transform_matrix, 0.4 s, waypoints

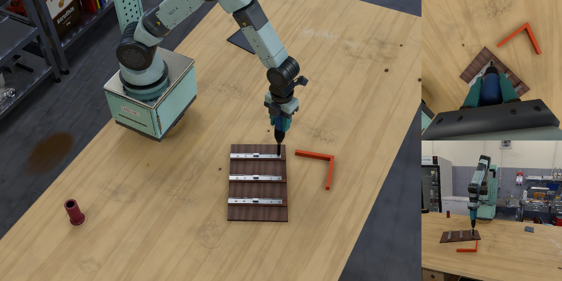R 467 39 186, 0 0 -100, 99 -17 0, 36. Camera 917 -1001 1465, -37 53 -77, 86 51 -6
matrix: 0.168 0.986 0.001 0.467 0.986 -0.168 0.002 0.039 0.002 0.001 -1.000 0.186; gripper: 0.036

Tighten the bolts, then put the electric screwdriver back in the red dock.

matrix: 0.168 0.986 0.002 0.467 0.986 -0.168 -0.006 0.038 -0.005 0.003 -1.000 0.184; gripper: 0.026
